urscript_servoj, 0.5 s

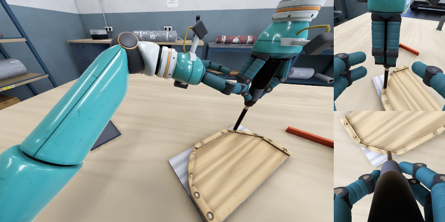R joints 91 51 -84 89 96 -78 -49, 499 -152 163, -1 1 -100, -25 97 1, 17, tips 0 -17 144, 12 20 146, -12 15 146. L joints 30 -1 -7 100 63 -71 40, 474 -82 200, 25 -94 -25, -97 -26 0, 61, tips 0 39 139, 12 -39 140, -12 -39 140. Torso joints 485. Base. Head 12 36. Camera 194 18 297, 79 16 -59, 20 -98 0
servoj([1.5945, 0.8837, -1.4676, 1.5464, 1.6697, -1.3695, -0.8478]) # right
rq_move(220) # right
set_thumb([0.000, -0.017, 0.144]) # right
set_index([0.012, 0.020, 0.146]) # right
set_middle([-0.012, 0.015, 0.146]) # right
servoj([0.5296, -0.0091, -0.1305, 1.7381, 1.1053, -1.2413, 0.7028]) # left
rq_move(131) # left
set_thumb([0.000, 0.039, 0.139]) # left
set_index([0.012, -0.039, 0.140]) # left
set_middle([-0.012, -0.039, 0.140]) # left
set_torso([0.485])
set_base([0.000, 0.000, 0.0000])
set_head([0.2052, 0.6290])

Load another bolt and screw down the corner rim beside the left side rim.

servoj([1.5909, 0.8821, -1.4682, 1.5444, 1.6675, -1.3672, -0.8491]) # right
rq_move(250) # right
set_thumb([0.000, 0.011, 0.130]) # right
set_index([0.012, -0.011, 0.130]) # right
set_middle([-0.012, 0.001, 0.141]) # right
rq_move(132) # left
set_thumb([0.000, 0.040, 0.138]) # left
set_index([0.012, -0.039, 0.139]) # left
set_middle([-0.012, -0.038, 0.139]) # left
set_head([0.2039, 0.6290])
